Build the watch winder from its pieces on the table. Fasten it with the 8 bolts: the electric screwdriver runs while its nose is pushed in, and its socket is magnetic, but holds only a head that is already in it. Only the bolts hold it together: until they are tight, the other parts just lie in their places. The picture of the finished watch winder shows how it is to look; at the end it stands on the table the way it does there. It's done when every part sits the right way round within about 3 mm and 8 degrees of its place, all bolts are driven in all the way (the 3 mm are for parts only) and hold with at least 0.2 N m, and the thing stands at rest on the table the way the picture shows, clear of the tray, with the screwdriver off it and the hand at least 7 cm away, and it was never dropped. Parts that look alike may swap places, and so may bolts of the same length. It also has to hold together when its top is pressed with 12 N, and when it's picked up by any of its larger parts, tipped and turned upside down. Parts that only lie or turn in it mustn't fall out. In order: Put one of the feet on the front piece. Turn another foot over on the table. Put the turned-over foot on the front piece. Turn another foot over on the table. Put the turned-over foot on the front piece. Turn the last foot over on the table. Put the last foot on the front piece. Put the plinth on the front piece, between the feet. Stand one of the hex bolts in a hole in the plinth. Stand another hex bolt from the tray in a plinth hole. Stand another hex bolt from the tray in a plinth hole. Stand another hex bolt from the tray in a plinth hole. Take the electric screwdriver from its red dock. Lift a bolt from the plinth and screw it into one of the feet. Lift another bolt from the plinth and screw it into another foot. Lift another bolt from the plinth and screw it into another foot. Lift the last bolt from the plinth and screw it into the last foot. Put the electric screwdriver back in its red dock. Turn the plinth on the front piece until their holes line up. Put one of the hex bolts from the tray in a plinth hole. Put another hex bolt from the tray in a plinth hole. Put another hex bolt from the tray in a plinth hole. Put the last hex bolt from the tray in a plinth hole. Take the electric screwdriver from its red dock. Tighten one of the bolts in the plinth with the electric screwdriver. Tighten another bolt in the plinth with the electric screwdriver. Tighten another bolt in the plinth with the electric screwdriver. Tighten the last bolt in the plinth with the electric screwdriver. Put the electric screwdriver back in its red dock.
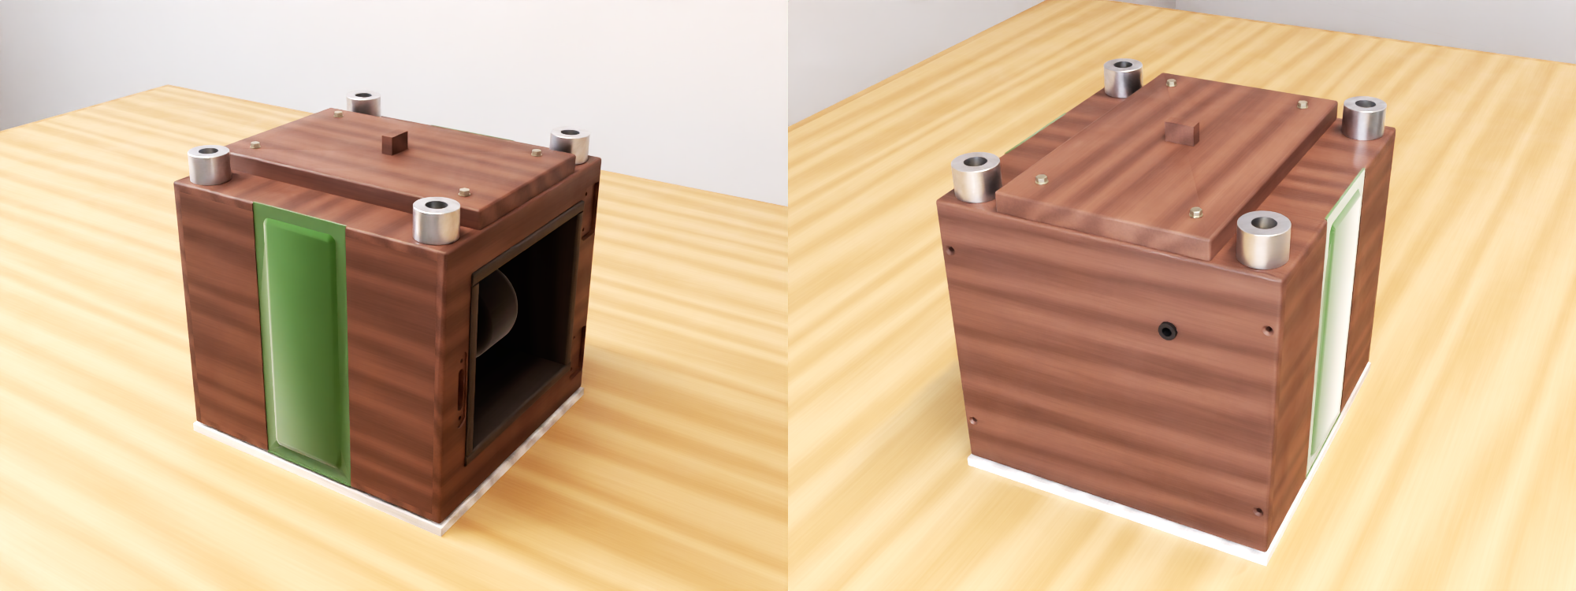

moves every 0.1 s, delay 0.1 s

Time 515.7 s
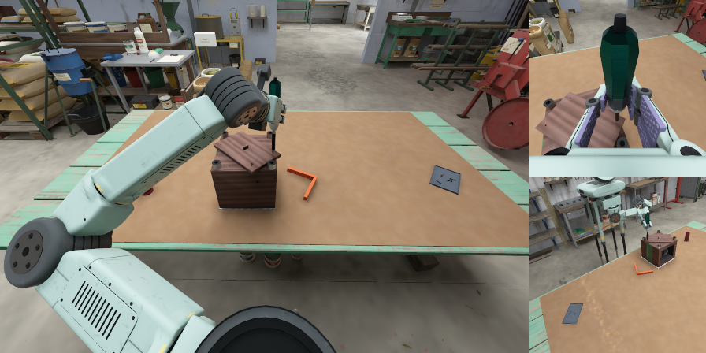C543 R505562379531549581594498465028e418575288 E500543

R500503499
R500502499
hold
hold
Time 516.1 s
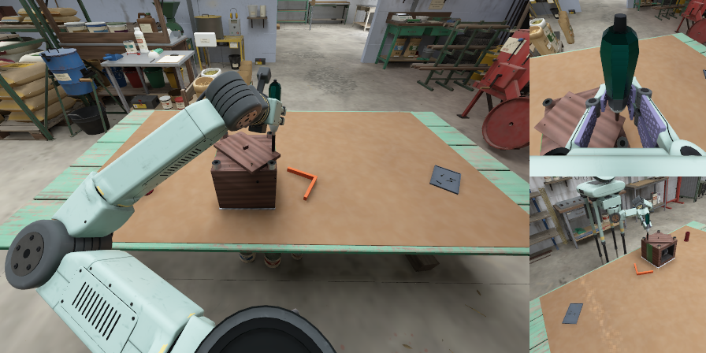C543 R505563379531549582594499465028e418576288 E500543

hold
hold
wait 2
R500503500
R500504500
